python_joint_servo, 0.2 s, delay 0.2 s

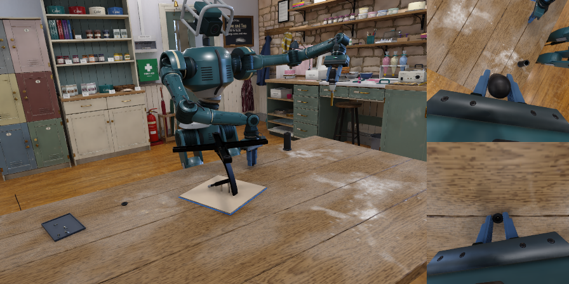R joints 56 11 -93 86 -123 79 67, 375 15 26, 0 0 -100, 22 -98 0, 23. L joints 95 82 -79 77 -68 98 107, 428 490 374, 12 -42 -90, -96 -29 0, 34. Torso joints 460. Base. Camera 1445 -784 515, -84 47 -27, 50 86 -6
right.servo_j([0.976, 0.197, -1.628, 1.509, -2.150, 1.378, 1.161])
right.gripper.move(0.023)
left.servo_j([1.651, 1.427, -1.381, 1.351, -1.178, 1.719, 1.876])
left.gripper.move(0.034)
torso.move(0.460)
base.move(0.000, 0.000, 0.000)

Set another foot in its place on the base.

right.servo_j([1.112, 0.260, -1.553, 1.549, -2.011, 1.464, 1.084])
right.gripper.move(0.010)
left.servo_j([1.651, 1.426, -1.381, 1.350, -1.179, 1.722, 1.877])
left.gripper.move(0.000)
torso.move(0.461)
